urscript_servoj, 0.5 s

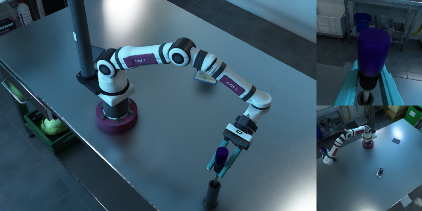R joints 70 56 61 -93 108 -94, -33 -519 217, -88 -9 -47, -10 100 -1, 29. Camera -563 -808 1102, 48 49 -73, 72 -70 1
servoj([1.2220, 0.9810, 1.0601, -1.6279, 1.8855, -1.6355])
rq_move(162)

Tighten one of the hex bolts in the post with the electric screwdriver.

servoj([1.1620, 0.8728, 1.0109, -1.6294, 2.1198, -1.7690])
rq_move(255)
